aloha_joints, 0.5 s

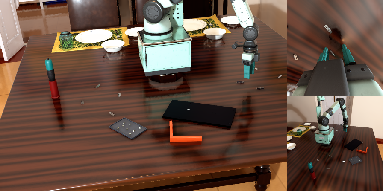R joints -57 51 2 104 -5 23 16, 250 383 76, 2 2 -100, 74 -68 0, 46. Camera 1885 -324 947, -87 9 -49, 14 99 -6
[-1.001, 0.896, 0.036, 1.823, -0.091, 0.397, 0.277, 0.49]

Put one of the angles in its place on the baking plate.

[-1.217, 1.021, -0.016, 1.495, -0.022, 0.584, 0.498, 0.49]
